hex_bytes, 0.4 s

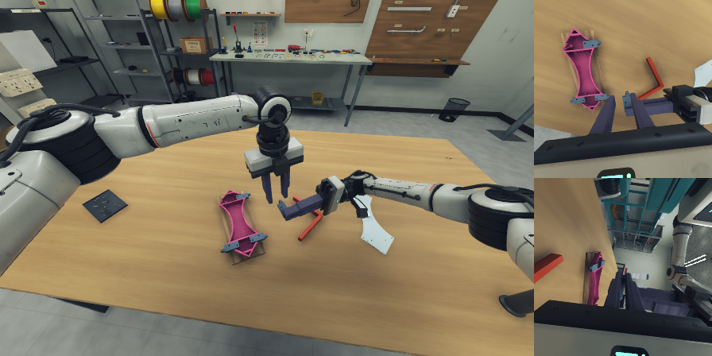R 60 430 298, -92 10 -38, -9 -99 -5, 10. L 28 390 333, 8 100 3, 92 -9 37, 36. Base. Head 0 44. Camera 560, 0 69 72, 100 0 0

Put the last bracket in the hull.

7F380A85D7E37EF848FFF800800800800800800B85800800800800800
